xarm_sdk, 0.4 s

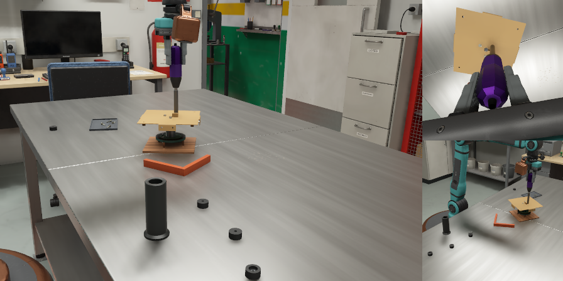R 703 14 263, 0 0 -100, 99 -11 0, 34. Base. Camera 155 -1115 398, 49 82 -29, 86 -51 2
arm.set_servo_cartesian([703.1, 14.1, 262.5, 179.7, -0.1, 83.4])
arm.set_gripper_position(262)
base.move(0.0, 0.0, 0.0)

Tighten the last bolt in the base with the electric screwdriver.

arm.set_servo_cartesian([703.3, 13.9, 258.1, 179.9, 0.2, 83.4])
arm.set_gripper_position(182)
